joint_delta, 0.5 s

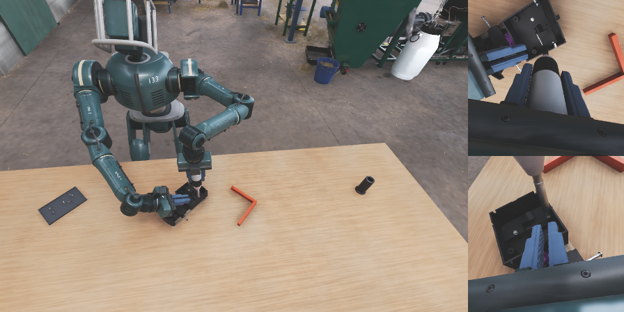R joints 78 -11 -94 21 -32 74 -94, 538 159 68, -30 80 -52, 93 36 0, 8. L joints 95 39 -82 84 -87 101 -134, 521 210 182, 0 0 -100, 1 100 0, 37. Torso joints 287. Base. Camera 1007 230 863, -64 15 -75, 16 99 6

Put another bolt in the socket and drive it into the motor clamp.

R499500500501500499500501 L508497504495505509499463
